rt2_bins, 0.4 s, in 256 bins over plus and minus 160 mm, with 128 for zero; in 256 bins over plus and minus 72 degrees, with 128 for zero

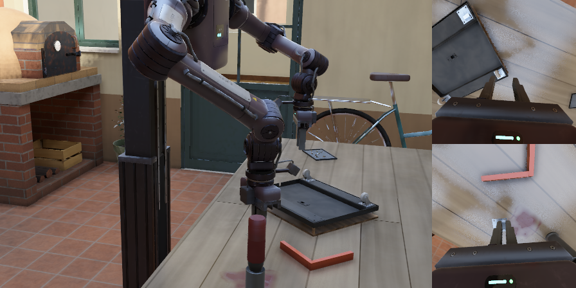R 324 -331 851, 0 1 -100, 68 -74 -1, 7. L 353 239 920, 0 0 -100, -26 97 0, 38. Base. Camera 531 -1446 1367, -26 93 -26, 96 28 1

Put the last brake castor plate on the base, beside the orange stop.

0 158 191 131 128 128 182 254 128 128 128 128 128 128 167 128 128 128
